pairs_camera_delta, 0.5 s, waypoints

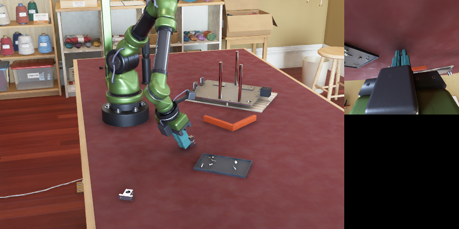R 37 86 1391, 36 69 63, -68 -26 68, 6. Camera 617, -1 -93 -37

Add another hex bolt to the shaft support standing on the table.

position x=+0 y=+1 z=+2 grip=-2
